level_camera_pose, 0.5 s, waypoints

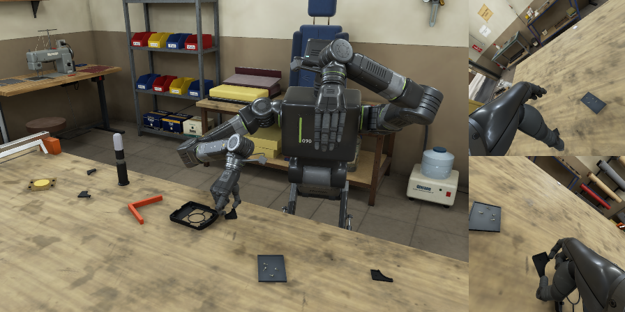R -27 663 1103, 7 100 -6, -62 0 -78, 25, tips 16 19 107, 17 74 108, 6 45 63, -10 43 56, -22 42 51. L 223 352 958, 0 100 0, 27 0 96, 96, tips 15 12 123, 21 -106 124, 4 -106 125, -13 -107 122, -28 -104 102. Base. Camera 734, -1 39 92, 100 2 0
R493666526507600494438500422025t500500500i500500500m500500500r500500500l500500500 L556588490500600500527500596096t500500500i500500500m500500500r500500500l500500500 B500500500

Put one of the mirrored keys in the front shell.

R471669534502600494408500460010t500505499i500495499m500500501l501499501
